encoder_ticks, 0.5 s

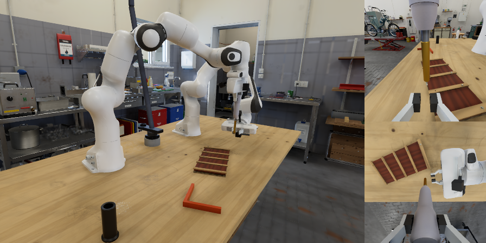R joints 27 22 28 92 -11 68 58, 477 153 325, 1 0 -100, 0 100 0, 34. L joints -67 44 61 146 75 46 14, 473 192 129, 17 -97 -15, -99 -17 -3, 14. Camera 904 -930 464, -57 79 -23, 81 59 2
2356,2303,2370,3096,1918,2823,2707,34,1291,2546,2743,3710,2906,2570,2213,14

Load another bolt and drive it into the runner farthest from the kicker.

2272,2118,2369,3355,2007,2726,2614,25,1156,2392,2788,3771,2809,2611,2043,14
